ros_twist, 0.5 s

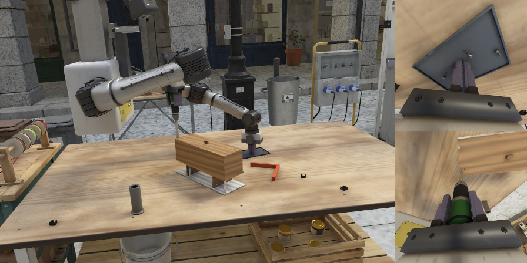R 295 21 326, 1 0 -100, 72 -69 1, 33. L 647 186 15, 1 1 -100, 90 -44 0, 2. Base. Camera 434 -1362 629, -3 95 -30, 100 2 -6

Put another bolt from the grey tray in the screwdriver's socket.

right_twist: {linear: {x: 0.008, y: -0.003, z: 0.015}, angular: {x: 0.03, y: 0.04, z: 0.00}}
right_gripper: {position: 0.001}
left_twist: {linear: {x: -0.027, y: -0.025, z: 0.100}, angular: {x: -0.22, y: 0.10, z: 0.08}}
left_gripper: {position: 0.000}
cmd_vel: {linear: {x: 0.000, y: 0.000}, angular: {z: 0.000}}
